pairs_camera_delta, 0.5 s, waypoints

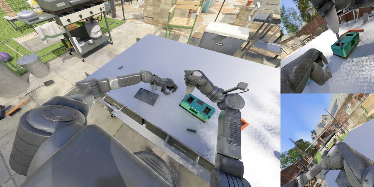R 191 -76 478, -100 -8 4, 10 -88 46, 0, tips 36 63 103, 20 35 73, 5 33 73, -9 28 70, -21 27 69. L 205 0 686, 41 68 61, -90 41 14, 1, tips 18 -35 106, 18 -59 108, 6 -43 74, -10 -40 66, -21 -39 59. Base. Head 36 50. Camera 588, -4 -61 -79

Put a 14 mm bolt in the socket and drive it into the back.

R: position x=+1 y=+0 z=-1 rotation rx=+0.0 ry=+0.0 rz=+0.0 thumb thumb_x=-2 thumb_y=+11 thumb_z=-6 index index_x=+1 index_y=+9 index_z=-22 middle middle_x=+0 middle_y=+9 middle_z=-19 ring ring_x=-2 ring_y=+12 ring_z=-19 little little_x=-1 little_y=+13 little_z=-23 | L: position x=+0 y=+0 z=+0 grip=+1 thumb thumb_x=+0 thumb_y=+0 thumb_z=+0 index index_x=+0 index_y=+0 index_z=+0 middle middle_x=+0 middle_y=+0 middle_z=+0 ring ring_x=+0 ring_y=+0 ring_z=+0 little little_x=+0 little_y=+0 little_z=-1 | base forward=+0 left=+0 turn_left=+0.0
